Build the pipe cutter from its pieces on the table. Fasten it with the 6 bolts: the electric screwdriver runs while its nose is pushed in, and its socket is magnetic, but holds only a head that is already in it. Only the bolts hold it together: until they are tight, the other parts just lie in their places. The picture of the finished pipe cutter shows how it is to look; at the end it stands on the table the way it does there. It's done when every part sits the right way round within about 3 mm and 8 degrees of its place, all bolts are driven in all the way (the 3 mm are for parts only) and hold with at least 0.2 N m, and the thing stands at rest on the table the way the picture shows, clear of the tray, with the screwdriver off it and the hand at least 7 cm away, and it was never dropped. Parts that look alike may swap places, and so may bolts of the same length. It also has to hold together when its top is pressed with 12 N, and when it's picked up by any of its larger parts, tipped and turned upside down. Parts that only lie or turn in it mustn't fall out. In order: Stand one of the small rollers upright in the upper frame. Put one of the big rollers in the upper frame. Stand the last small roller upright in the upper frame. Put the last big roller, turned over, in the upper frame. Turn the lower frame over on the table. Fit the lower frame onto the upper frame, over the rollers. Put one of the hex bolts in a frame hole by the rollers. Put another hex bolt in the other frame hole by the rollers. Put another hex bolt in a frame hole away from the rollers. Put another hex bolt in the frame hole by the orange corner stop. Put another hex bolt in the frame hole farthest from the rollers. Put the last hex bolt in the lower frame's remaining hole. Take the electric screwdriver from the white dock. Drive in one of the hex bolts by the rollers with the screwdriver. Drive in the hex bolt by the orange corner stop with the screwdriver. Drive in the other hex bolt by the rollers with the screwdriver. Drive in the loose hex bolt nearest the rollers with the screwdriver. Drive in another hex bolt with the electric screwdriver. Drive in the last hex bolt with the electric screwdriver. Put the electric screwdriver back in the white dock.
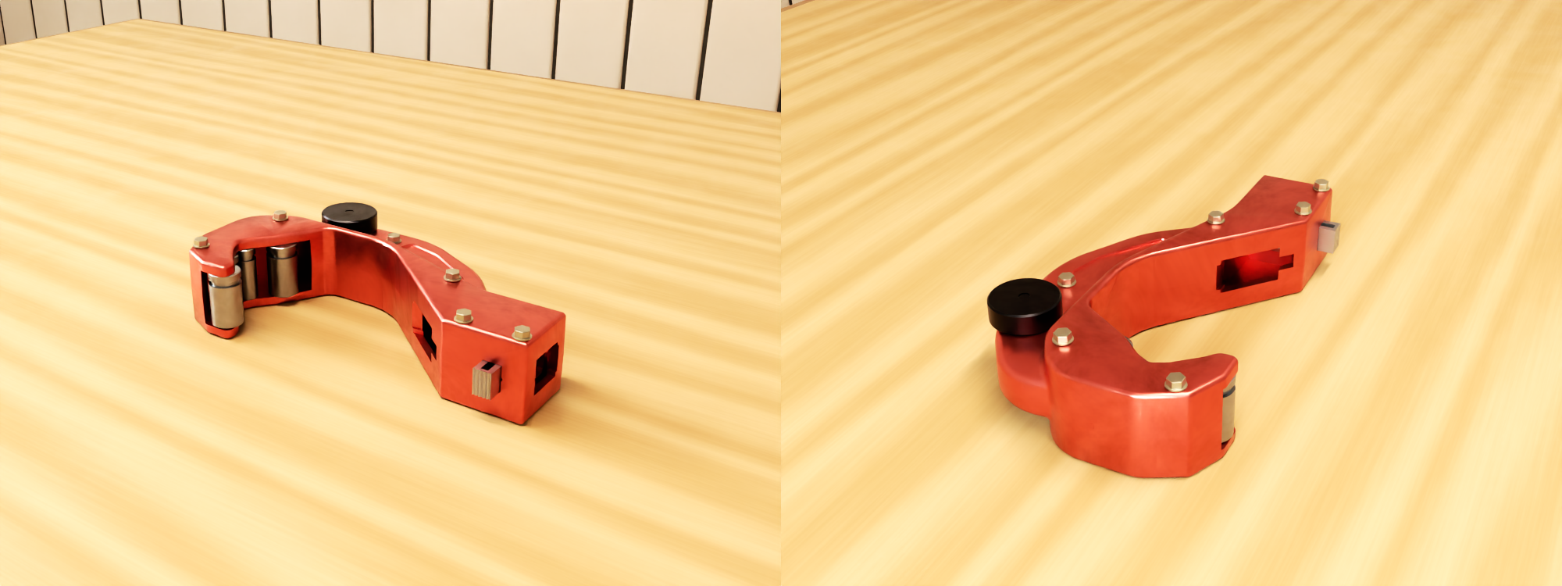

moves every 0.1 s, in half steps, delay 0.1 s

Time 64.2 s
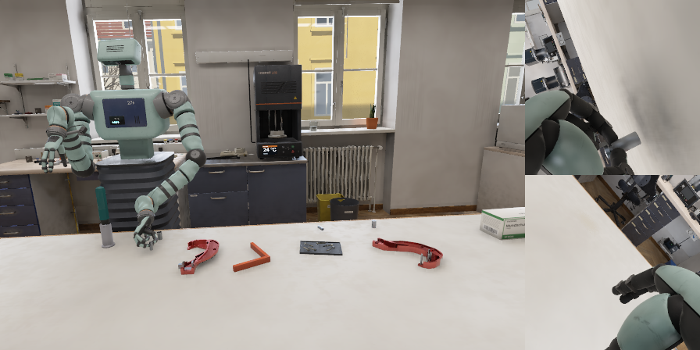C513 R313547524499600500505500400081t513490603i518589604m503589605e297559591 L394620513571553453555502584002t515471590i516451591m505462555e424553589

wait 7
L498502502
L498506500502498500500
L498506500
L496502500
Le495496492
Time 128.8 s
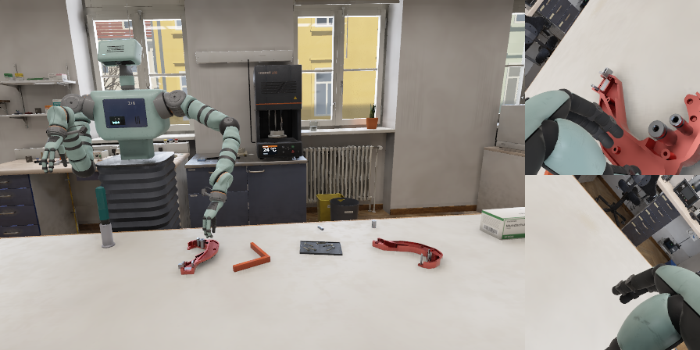C513 R313547524499600500505500400081t513490603i518589604m503589605e297560591 L449611516501600500526499597030t513482604i518439606m503439605e462520594

hold
hold
L498496502
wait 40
B500501500
B500505500
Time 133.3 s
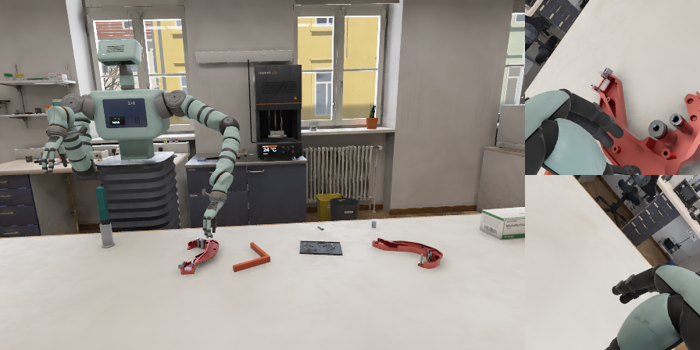C513 R313547524499600500505500400081t513490603i518589604m503589605e297560591 L449611516501600500526499597030t513482605i518439606m503439605e462520594

B500512500
B500519500
L504500502498500502500 B500524500
B500530500
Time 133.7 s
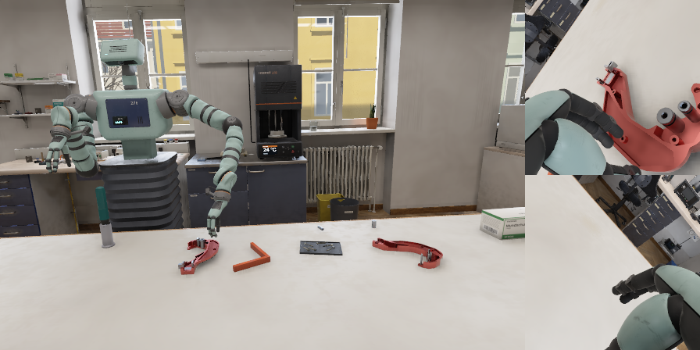C513 R318547524500600500505500400081t513490603i518589604m503589605e302560591 L454610516501600500526499597030t513482605i518439606m503439605e467520594

B500536500
B500542500
B501547500
B501551500
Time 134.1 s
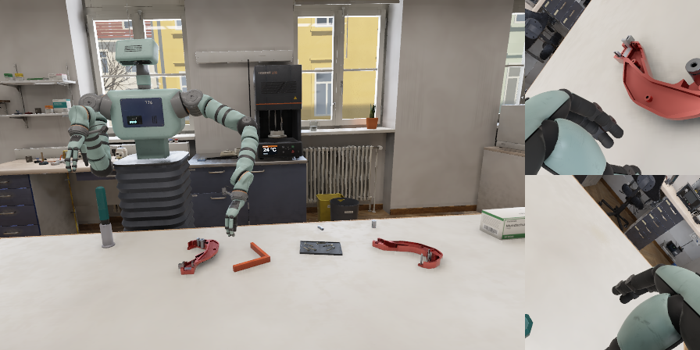C513 R335547525500600500505500400081t513490603i518589604m503589605e318560592 L471610517500600500526500597030t513482605i518439606m503439605e482521595

L502498502 B500555500
B500559499
B501562499
B501566500
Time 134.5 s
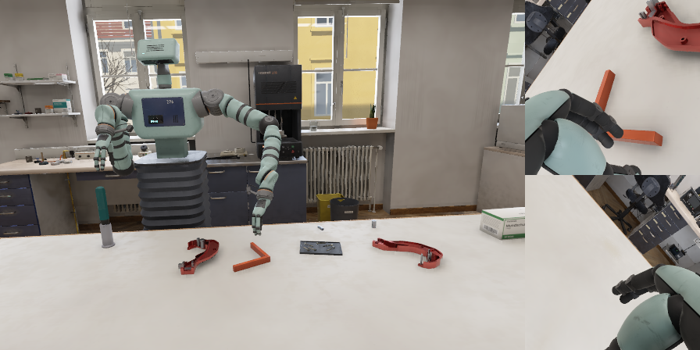C513 R360547526499600500505500400081t513490603i518589604m503589605e342560593 L496611518500600500526500597030t513482605i518439606m503439605e506521596

B500568500
B500569500
B501570500
B501571500
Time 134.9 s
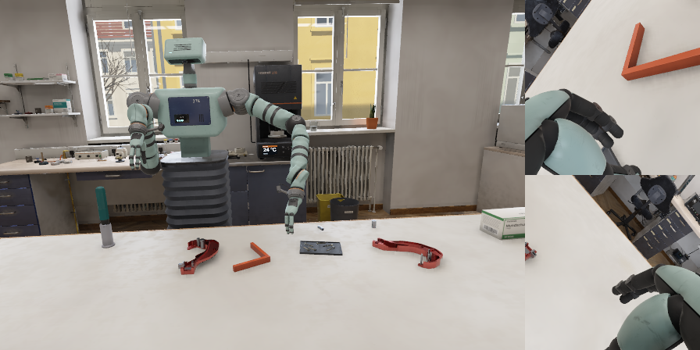C513 R390547527499600500505500400081t513490603i518589604m503589605e371560594 L526611519500600500526500597030t513482605i518439606m503439605e536521597

B500571500
B500571500
B501569500
B501567500
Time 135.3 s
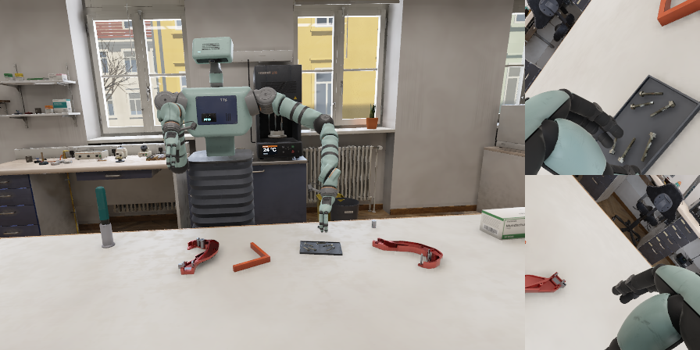C513 R421547529499600500505500400081t513490603i518589604m503589605e402560595 L557611520500600500526500597030t513482605i518439606m503439605e567521598

B500566499
B500563499
B500559500
B500555500
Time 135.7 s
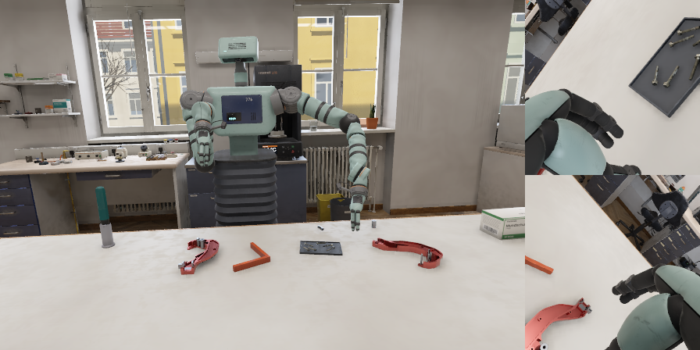C513 R450547530499600500504500400081t513490603i518589604m503589605e431560597 L586611521500600500526500596030t513482605i518439606m503439605e596521599

B501552500
B501547500
B500542500
B500536500
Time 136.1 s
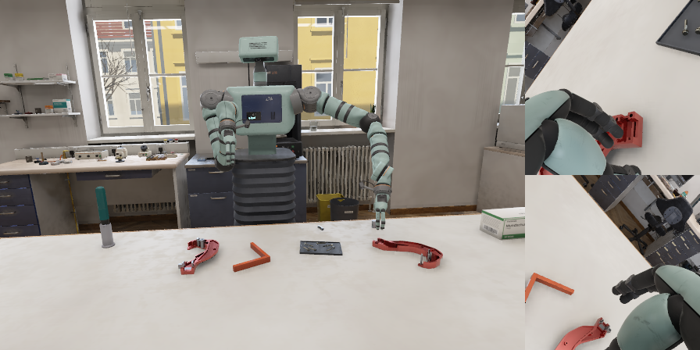C513 R472547531499600500505500400081t513490603i518589604m503589605e454560597 L608611522500600500526500596030t513482605i518439606m503439605e619521600

B500531500
B500525500
B500519500
B500512500
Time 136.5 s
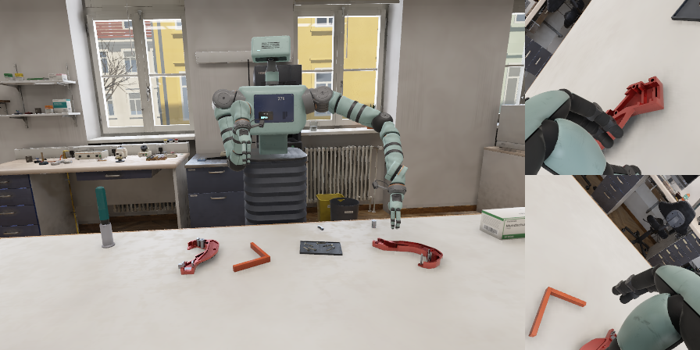C513 R485546532499600500505500400081t513490603i518589604m503589605e468560598 L621611523500600500526500596030t513482605i518439606m503439605e633521601

B500506500
hold
hold
hold
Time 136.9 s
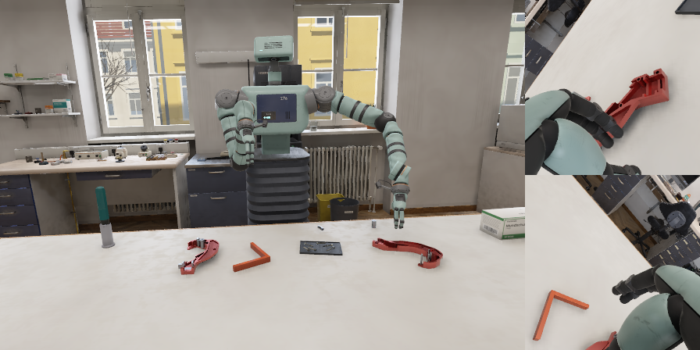C513 R487547531499600500505500400081t513490603i518589604m503589605e471560598 L623611523500600500526500596030t513482605i518439606m503439605e636521601

hold
hold
hold
hold
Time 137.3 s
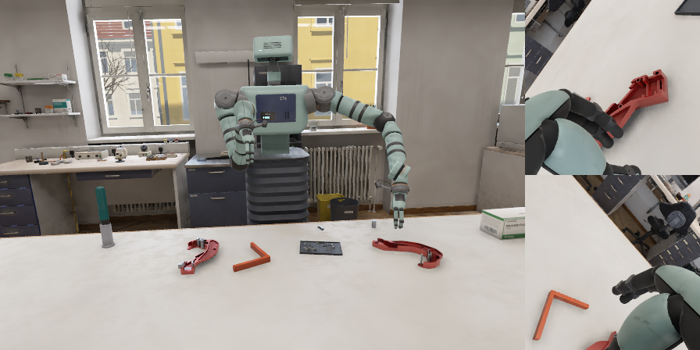C513 R487547532499600500505500400081t513490603i518589604m503589605e472560598 L623611523500600500526500596030t513482605i518439606m503439605e636521601

hold
hold
hold
hold
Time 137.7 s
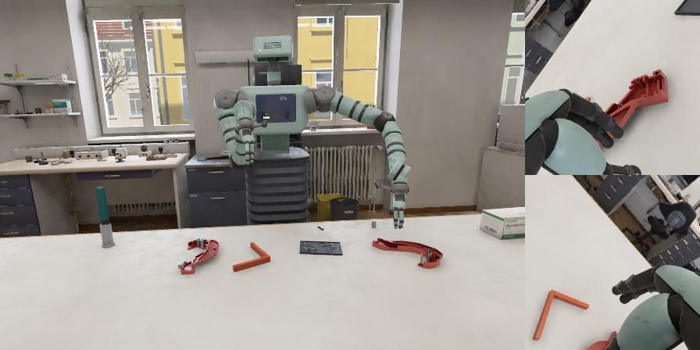C513 R486547531499600500505500400081t513490603i518589604m503589605e471560598 L622611523500600500526500596030t513482605i518439606m503439605e636521601

hold
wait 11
Lt500504501i499495501m501505497
Lt500514501i498485501m501515487
Lt500523500i496476499m501523471
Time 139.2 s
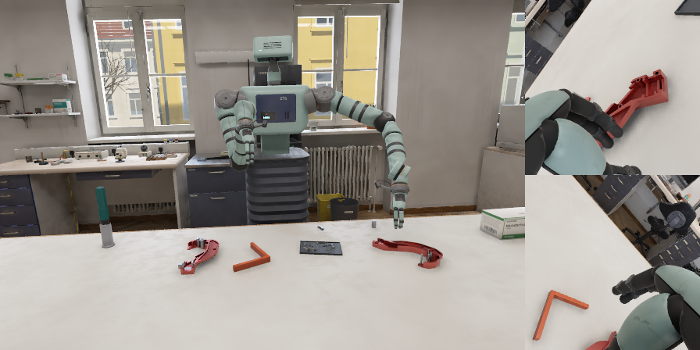C513 R487547532499600500505500400081t513490603i518589604m503589605e471560598 L622611523500600500526500596032t513484605i517437606m503442603e636521601

Lt500524498i496477497m501519466
Lm501508475
Lt500509498m501502484
hold
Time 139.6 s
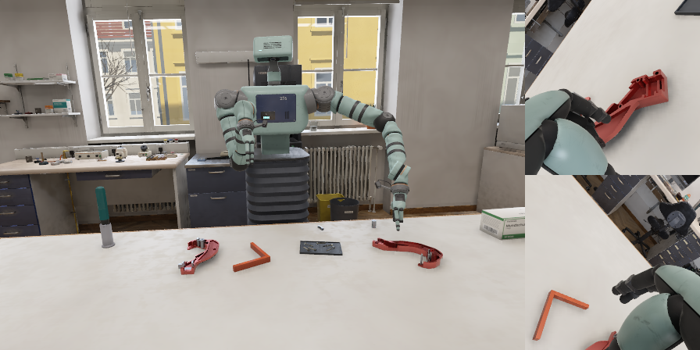C513 R487547532499600500505500400081t513490603i518589604m503589605e471560598 L622611523500600500526500596058t513508604i513412604m505463568e636521601

hold
hold
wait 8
L496488502t500495501i500509499
L494472505t500491500i499516492
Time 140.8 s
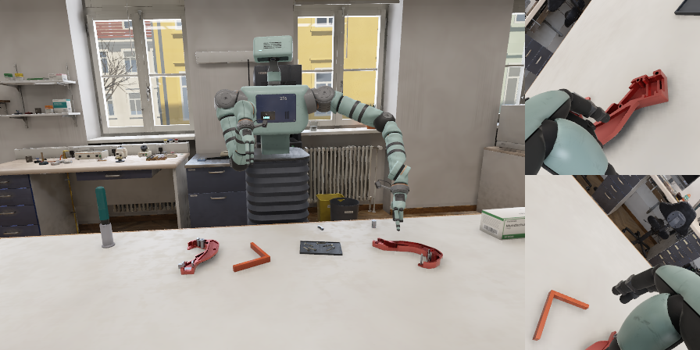C513 R487547532499600500505500400081t513490603i518589604m503589605e471560598 L622611523500600500526500596061t513511603i513411604m505464563e636521601

L481468508502506504500t500489496i500517488
L455482515505520509500t500487489i500512488
L436496521506530513500t500488487i501510494
L429500526506532515500t500489490i501510498
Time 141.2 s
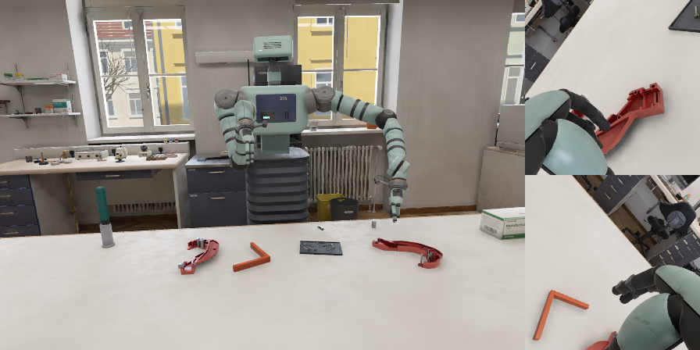C513 R487547532499600500505500400081t513490603i518589604m503589605e471560598 L618607524497600502533499594039t513498600i513430593m505464563e638518602

L427502529508532515500t500489495i501511500
L427502531508534515500t501489498i501505500
L427500531510534515500t501491500i500502500
L427500527512532515500t500497499i500504498m500500499
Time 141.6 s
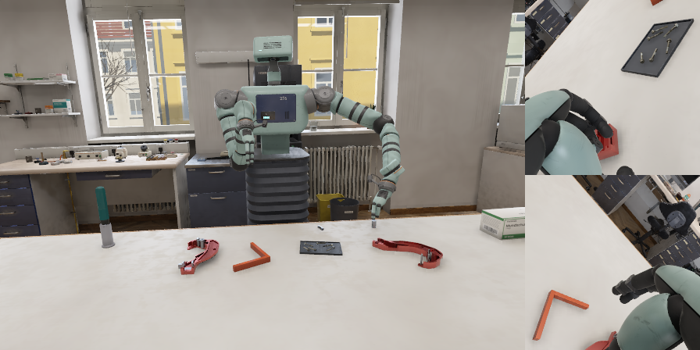C513 R487547532499600500505500400081t513490603i518589604m503589605e471560598 L602608530487599509555500583019t513484591i514442592m505464563e636524604

L426502525512532513500t501492497i502511495m500500497
L428504522512532513500t501485494i503518491e471520471
L428510522514532513500t502483493i503516492m500500497
L426518521513532511500t500503502i498492504m500500502
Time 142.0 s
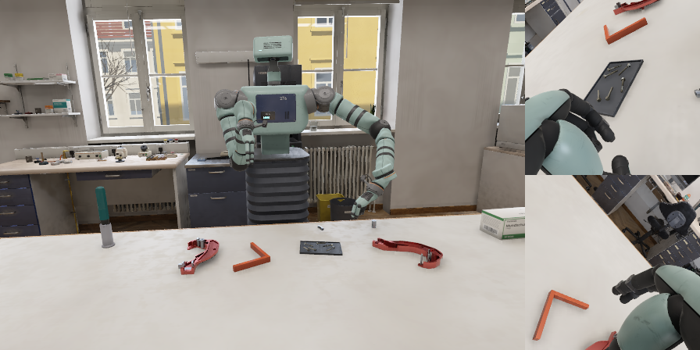C513 R487547532499600500505500400081t513490603i518589604m503589605e471560598 L586609536481596521574500567005t514475588i516451587m505464560e631529600

L428524518513532509500m500500502
L434526520515530506500i497487506m500500503
L446522518513526507500i499495502
L459516513509520505500
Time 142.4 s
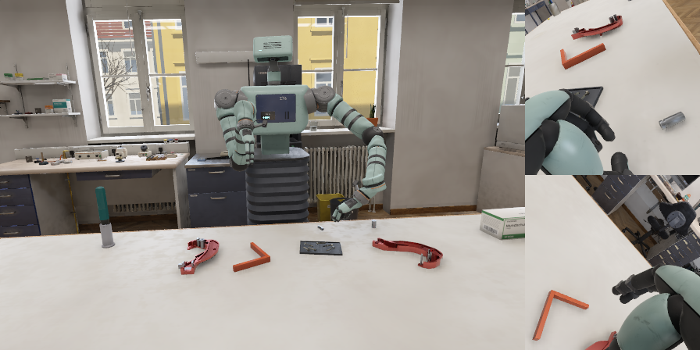C513 R487547531499600500505500400081t513490603i518589604m503589605e471560598 L571614540481591536588500548009t514476590i515445591m505464562e619536592

L475508507504512502500
L488500503
hold
hold
